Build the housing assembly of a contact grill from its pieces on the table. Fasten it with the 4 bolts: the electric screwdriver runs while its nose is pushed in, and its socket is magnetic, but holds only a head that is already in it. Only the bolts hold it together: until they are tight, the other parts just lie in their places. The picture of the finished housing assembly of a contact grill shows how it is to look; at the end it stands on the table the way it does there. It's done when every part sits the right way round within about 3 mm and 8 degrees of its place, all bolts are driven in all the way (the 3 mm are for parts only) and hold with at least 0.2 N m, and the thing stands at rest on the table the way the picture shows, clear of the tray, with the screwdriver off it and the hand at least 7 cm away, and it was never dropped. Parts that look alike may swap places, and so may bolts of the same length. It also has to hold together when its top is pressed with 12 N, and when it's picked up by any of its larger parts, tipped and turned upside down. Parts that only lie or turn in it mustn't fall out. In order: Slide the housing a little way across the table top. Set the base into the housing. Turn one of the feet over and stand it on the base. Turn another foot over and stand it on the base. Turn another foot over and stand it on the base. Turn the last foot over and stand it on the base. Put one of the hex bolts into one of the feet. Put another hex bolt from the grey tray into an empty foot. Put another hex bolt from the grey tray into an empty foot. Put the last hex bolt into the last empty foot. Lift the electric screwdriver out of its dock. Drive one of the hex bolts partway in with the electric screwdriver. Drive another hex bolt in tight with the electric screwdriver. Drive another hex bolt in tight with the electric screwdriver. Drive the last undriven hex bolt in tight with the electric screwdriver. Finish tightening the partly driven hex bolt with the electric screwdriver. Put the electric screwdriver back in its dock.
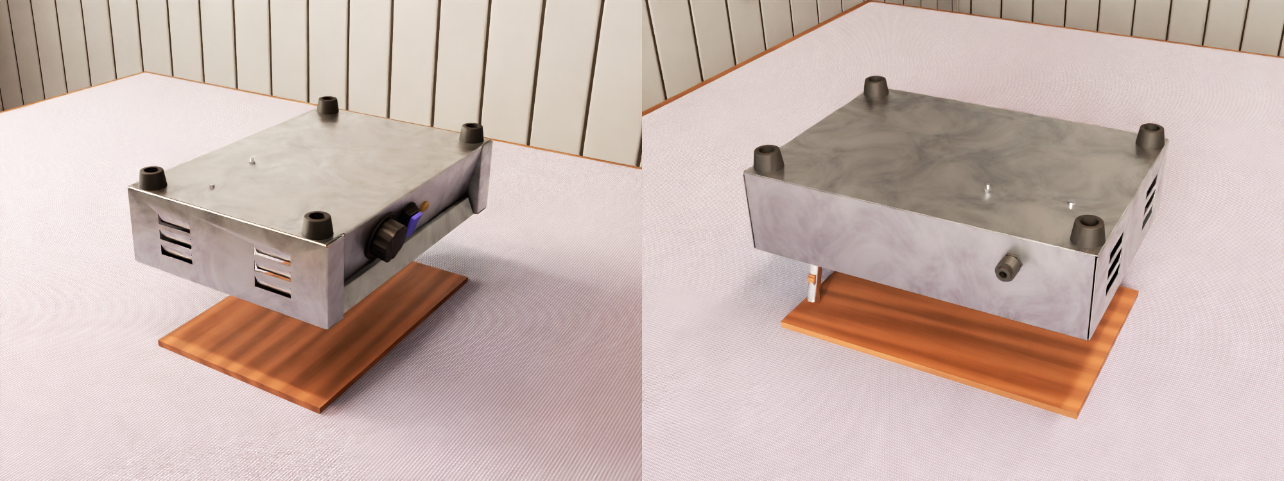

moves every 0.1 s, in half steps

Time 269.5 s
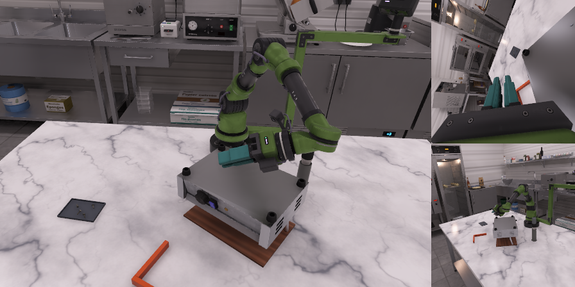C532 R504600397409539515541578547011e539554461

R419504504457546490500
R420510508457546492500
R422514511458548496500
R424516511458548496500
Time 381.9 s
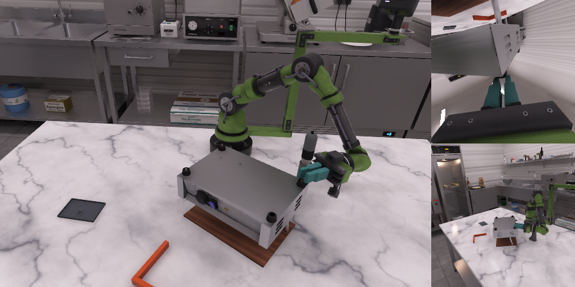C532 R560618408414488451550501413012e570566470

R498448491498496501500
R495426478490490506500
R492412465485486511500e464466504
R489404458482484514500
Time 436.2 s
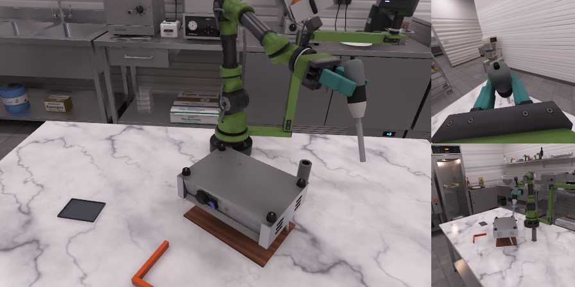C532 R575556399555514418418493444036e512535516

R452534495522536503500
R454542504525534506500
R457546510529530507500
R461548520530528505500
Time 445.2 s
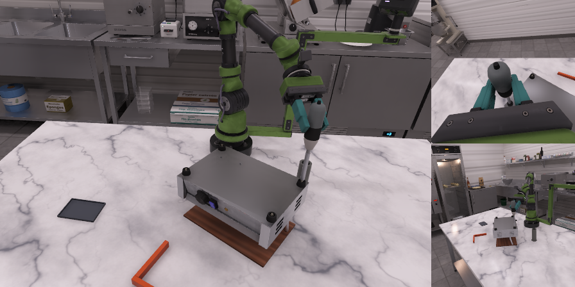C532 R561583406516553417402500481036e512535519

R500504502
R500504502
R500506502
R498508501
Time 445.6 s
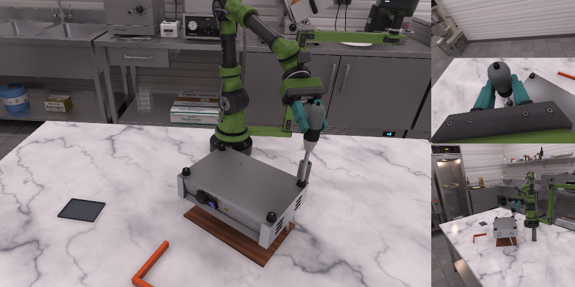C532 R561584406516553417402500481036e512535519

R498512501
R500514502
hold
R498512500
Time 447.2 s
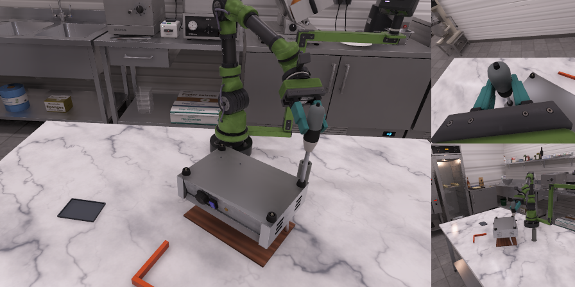C532 R561584406516553417402501481036e512535519

hold
hold
hold
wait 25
R500498500
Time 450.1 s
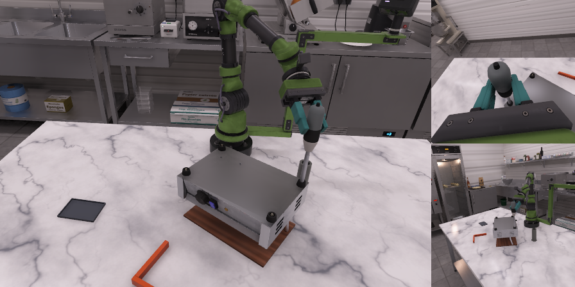C532 R561584406516553417402501481036e512535519

hold
R503496503
R505496505
R504496507
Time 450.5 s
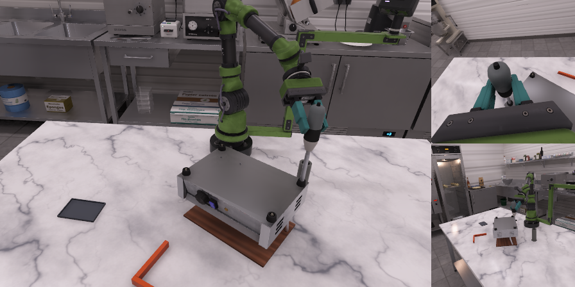C532 R561584407516553417402500481036e512535519

R503498505
R501500502
R500504502
R500504500
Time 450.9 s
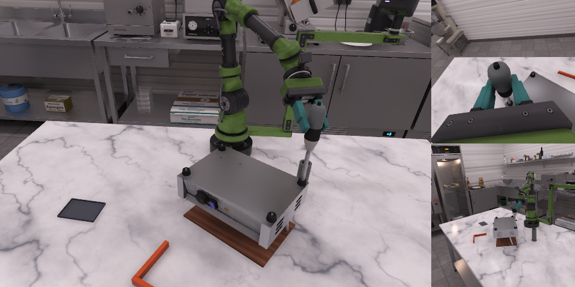C532 R562584408516553417402500481036e512535520

R500508500
R500510502
R500512502
R500516502
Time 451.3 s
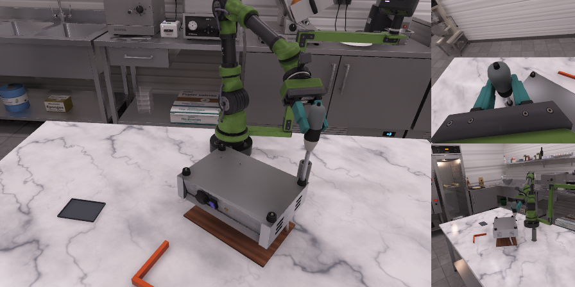C532 R562585408516552416402500481036e512535520

hold
R500512500
hold
hold
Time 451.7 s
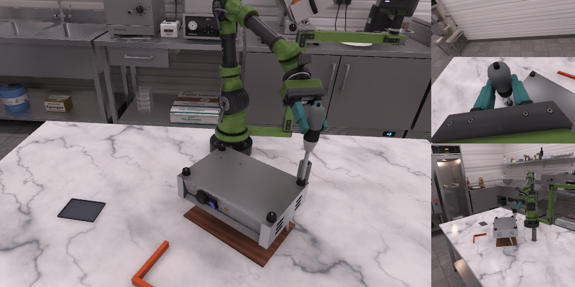C532 R562585408516553416402499481036e512535520

R500512498
R500512498
hold
hold
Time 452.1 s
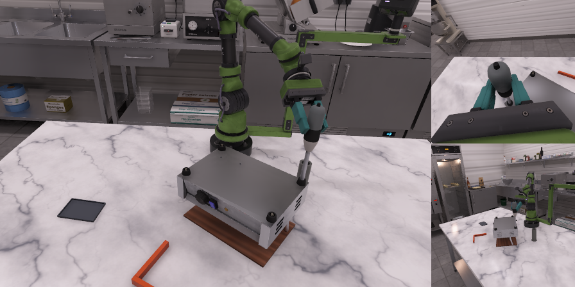C532 R562585408516553416402499481036e512535520

R498512500
hold
R497514497
hold
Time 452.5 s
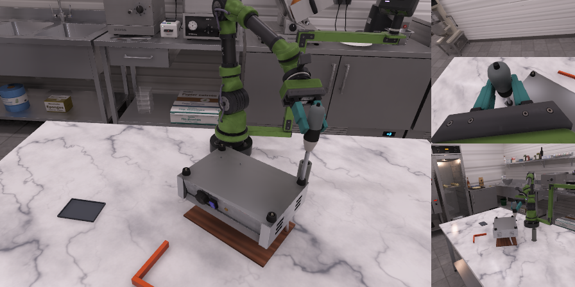C532 R562585408516553416402500481036e512535520

hold
R500514498
hold
R502514499
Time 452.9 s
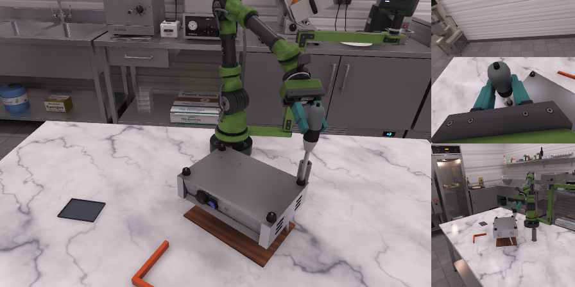C532 R562585408516552416402500481036e512535520

hold
hold
R500514500
hold
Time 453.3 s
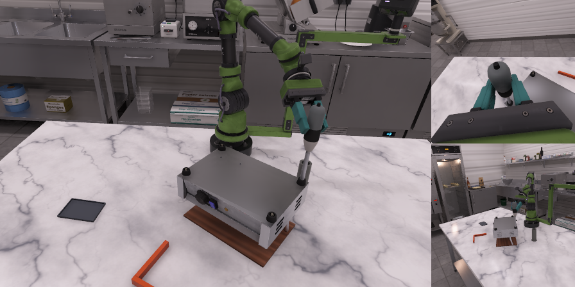C532 R562585408516552416402499481036e512535520

hold
hold
hold
hold
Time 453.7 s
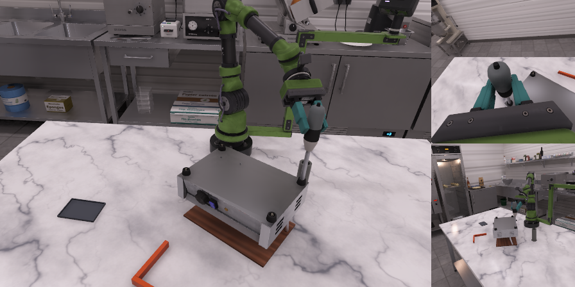C532 R562585408516552416402500481036e512535520

hold
hold
hold
hold
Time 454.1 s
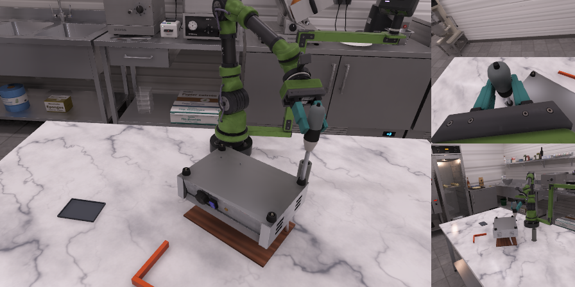C532 R562585408516552416402500481036e512535520

hold
hold
hold
hold
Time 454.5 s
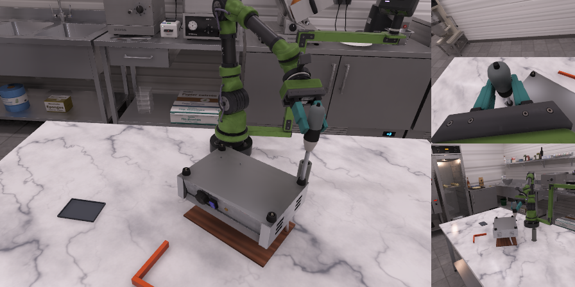C532 R562585408516552416402500481036e512535520

hold
hold
hold
hold
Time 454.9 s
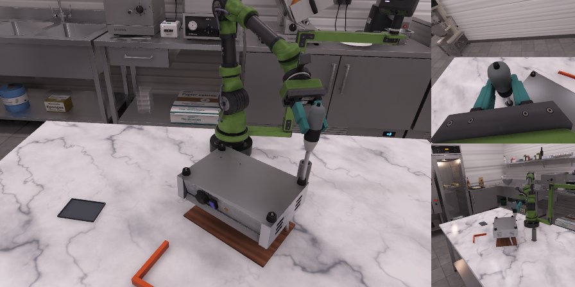C532 R562585408516552416402500481036e512535520

hold
hold
R500512498
R500510498
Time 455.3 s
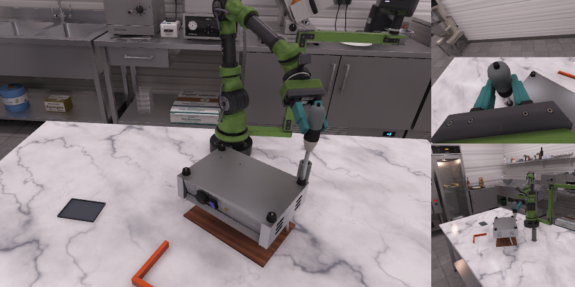C532 R562585408516552416402500481036e512535520

R499506498
R499504496
R499504496
hold
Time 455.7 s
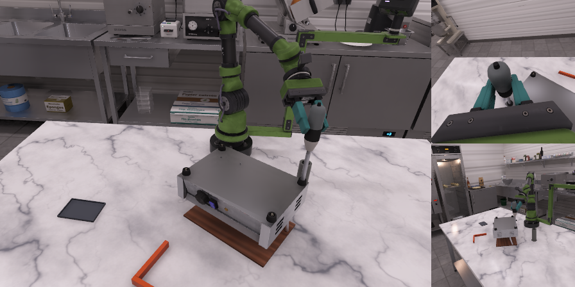C532 R562585408516552416402500481036e512535520

R498506500
hold
hold
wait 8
R500504502
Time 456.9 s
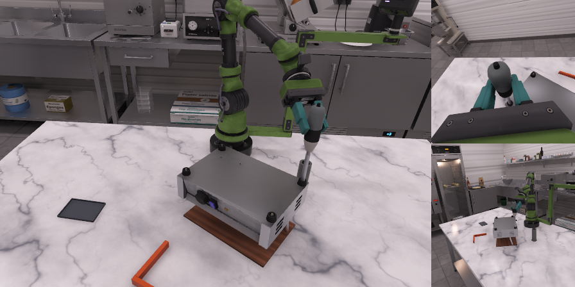C532 R562585408517552416402501481036e512535520

R500506502
R500510502
R500512502
R500512502
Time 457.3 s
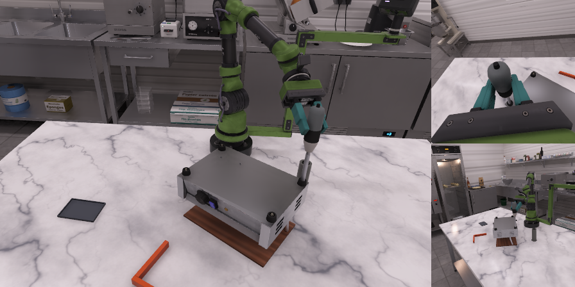C532 R562586408517552416402501481036e512535520

hold
hold
hold
hold
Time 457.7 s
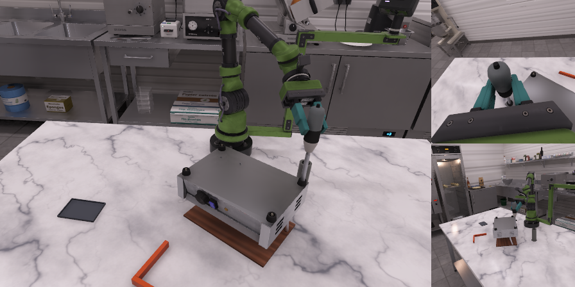C532 R562586408517552416402501481036e512535520

hold
hold
R496510499
hold
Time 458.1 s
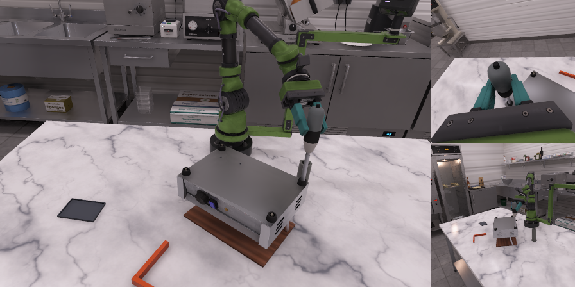C532 R561586408517552416402501481036e512535520

R500508500
hold
R502508499
R502508500
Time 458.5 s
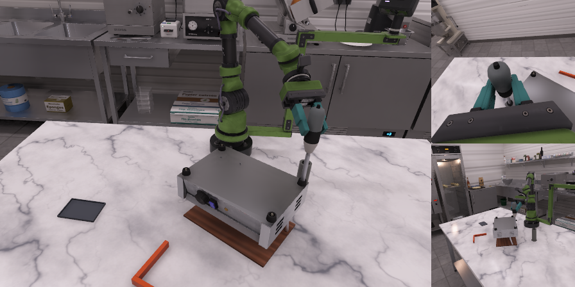C532 R562586408516552416402500481036e513535520

hold
hold
R500508502
hold
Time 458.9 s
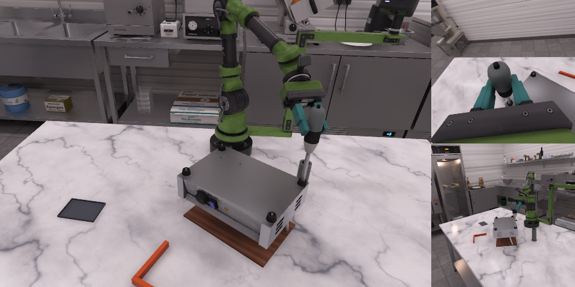C532 R562586408516552416402500481036e513535520

R498508501
hold
hold
hold
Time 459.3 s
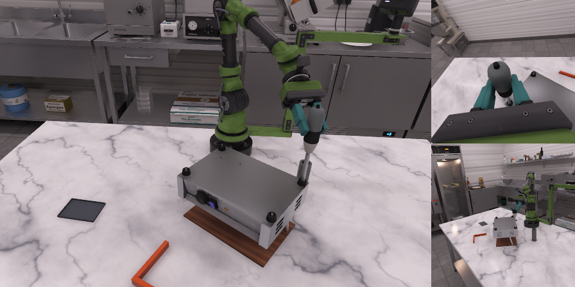C532 R562586408517552416402501481036e513535520

hold
R500506502
hold
hold
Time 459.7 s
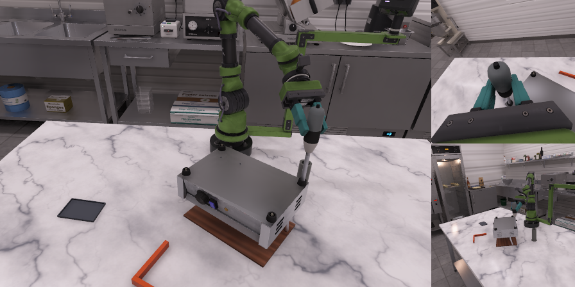C532 R562586408517552416402501481036e512535520

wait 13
R500506502
R500502500
R500500500
R500500500
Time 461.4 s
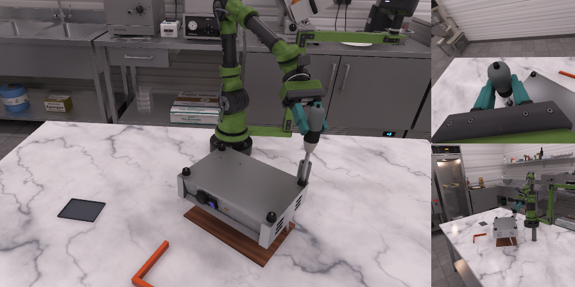C532 R562586408517552416402501481036e512535520

R502498500
hold
hold
hold
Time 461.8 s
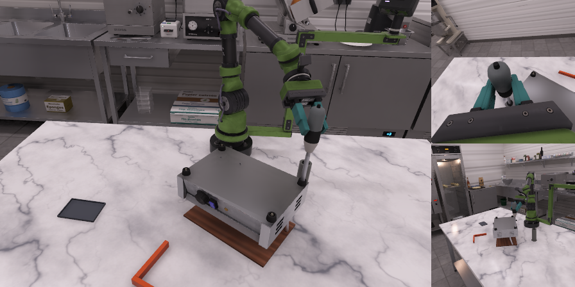C532 R562586408516552416402500481036e513535520

R500498502
hold
hold
hold
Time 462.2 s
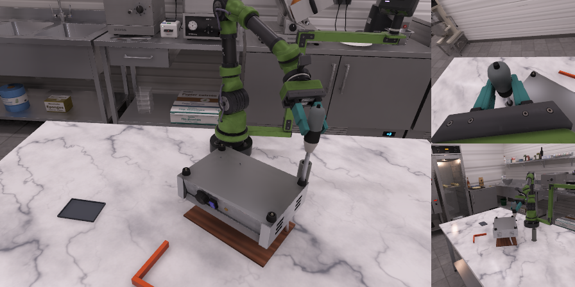C532 R562586408516552416402500481036e512535520

hold
hold
hold
hold
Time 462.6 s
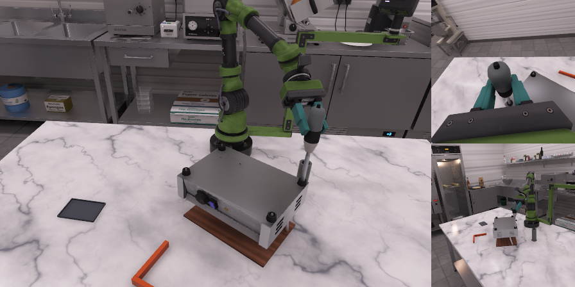C532 R562586408516552416402500481036e512535520

hold
hold
hold
hold
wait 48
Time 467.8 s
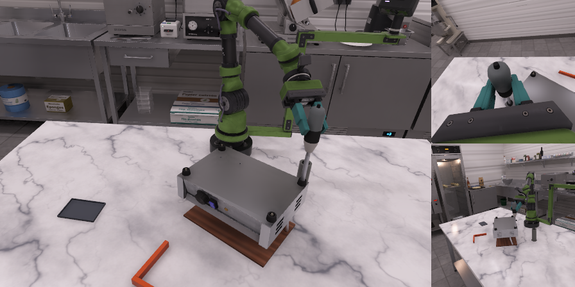C532 R562586408516552416402500481036e512535520

hold
hold
hold
hold
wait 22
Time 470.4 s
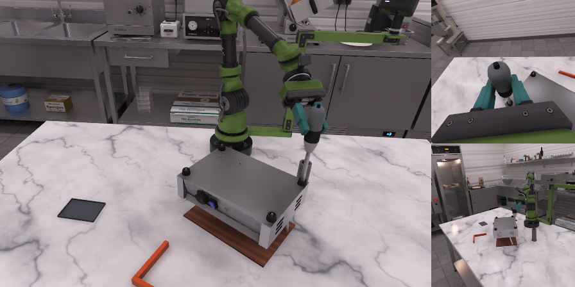C532 R562586408516552416402500481036e512535520

R500486502
R500464502
R493448494500504500500
R482440479500510500500
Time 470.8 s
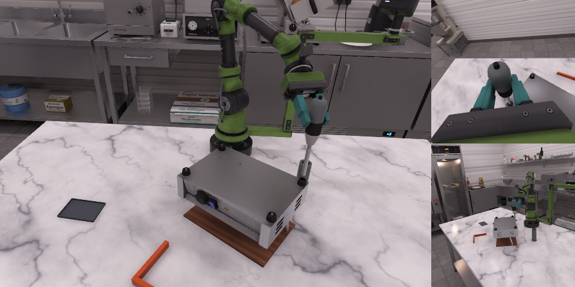C532 R561579407515553417402500482036e511535520

R465456455500520502500
R446484430500532502500
R433504419500538502500
R430512420500540502500
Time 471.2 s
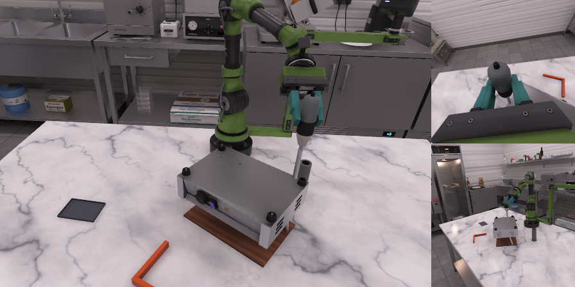C532 R550574394496554416400499504036e518534511

R429516424498538500500
R430518430499534498500
R442522450499526498500
R462528471498516500500
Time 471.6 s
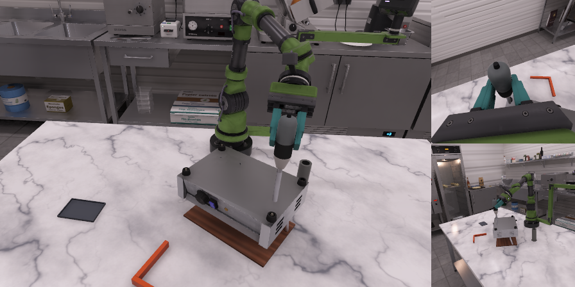C532 R536578379476554419404500529036e526535498

R480522487
R493510496500502500500
R498500501500502500500
hold
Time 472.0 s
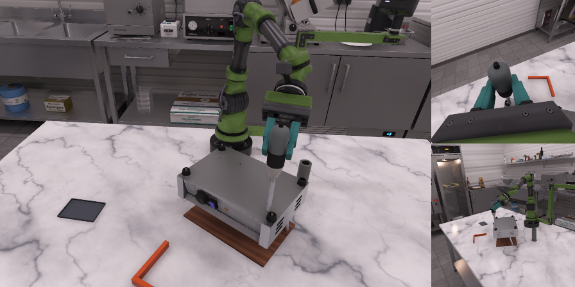C532 R533582377473554420405500532036e527535496

R502498500
hold
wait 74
R502500500
R505502497
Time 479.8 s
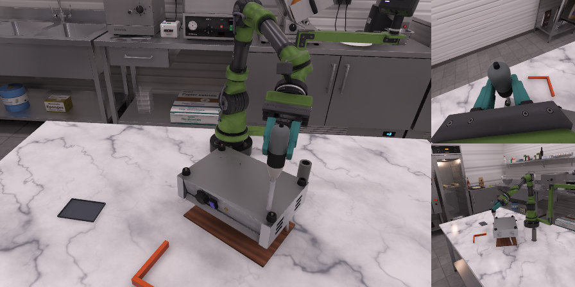C532 R533582377473553420405500532036e527535496

R508504494
R510502492
R510502494
R505502497
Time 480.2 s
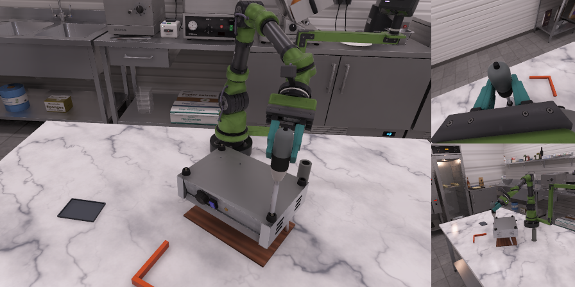C532 R535583376473554420405500532036e528536494

R500502498
R498504500
R498504501
R500504502
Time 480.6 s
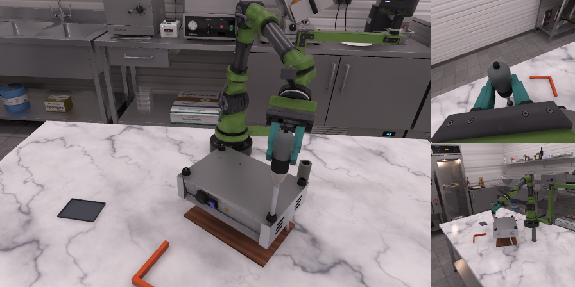C532 R535584376473553420405500532036e528536494

R500506502
R499510504
R500514502
hold
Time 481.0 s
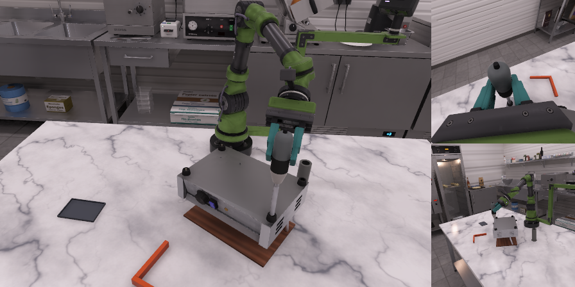C532 R535584376473553419405500532036e528536495

hold
R500510500
hold
hold
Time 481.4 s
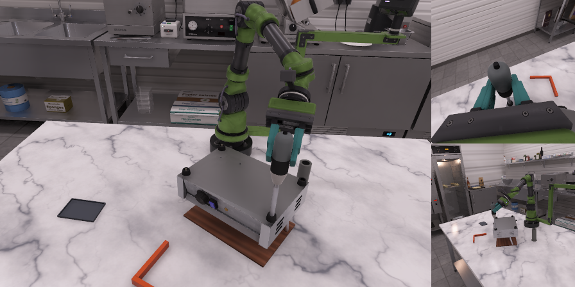C532 R535585376473553419405500532036e528536494

hold
R500504500
R500502500
R498502500
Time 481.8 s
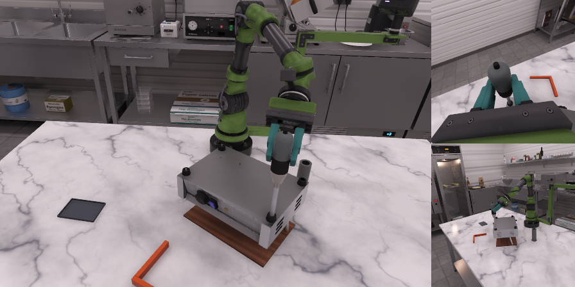C532 R535584376473553420405500532036e528536494

R498502500
R500502500
hold
hold
hold
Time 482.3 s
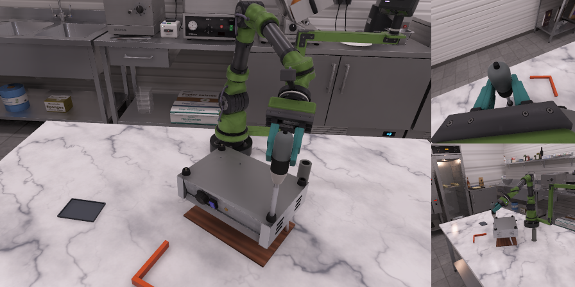C532 R535584376473553420405500532036e528536494

hold
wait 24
R498500500
R498496500
R497496497
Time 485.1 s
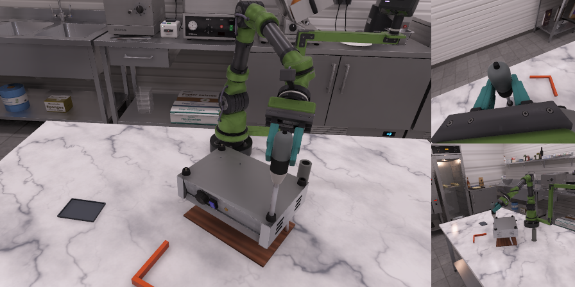C532 R535584376473554420405500532036e528536494

R497496495
R495496495
R495496495
R497498495
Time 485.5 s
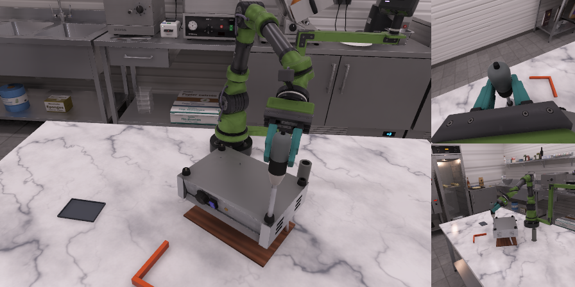C532 R534584375473554420405500532036e528536494

hold
R500500500
R500504500
R500506500
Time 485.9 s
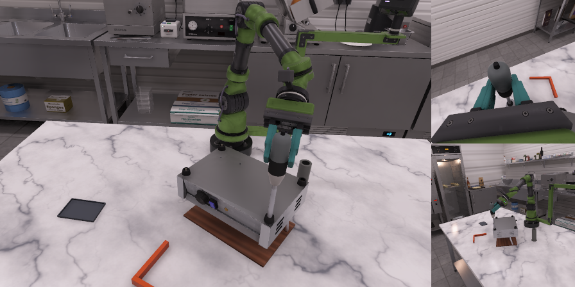C532 R534584374473553420405500532036e528536493

R500510502
R500512502
R500514502
R500514502
